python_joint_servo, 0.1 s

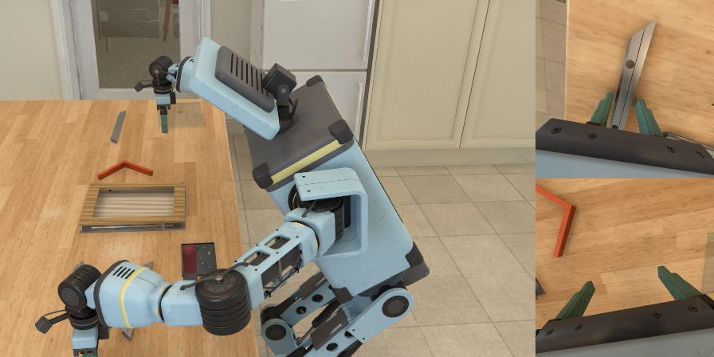R joints 104 76 -59 58 -101 99 -24, 456 -700 121, 0 0 -100, 7 -100 0, 110. L joints 116 51 -93 80 -93 81 31, 587 369 23, 0 0 -100, 3 -100 0, 40. Torso joints 332. Base. Camera 358 1402 1043, -12 -87 -48, -99 12 4
right.servo_j([1.811, 1.330, -1.023, 1.019, -1.760, 1.734, -0.411])
right.gripper.move(0.110)
left.servo_j([2.020, 0.887, -1.621, 1.395, -1.619, 1.419, 0.543])
left.gripper.move(0.040)
torso.move(0.332)
base.move(0.000, 0.000, 0.000)

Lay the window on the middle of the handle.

left.servo_j([2.017, 0.882, -1.620, 1.384, -1.612, 1.423, 0.535])
left.gripper.move(0.000)
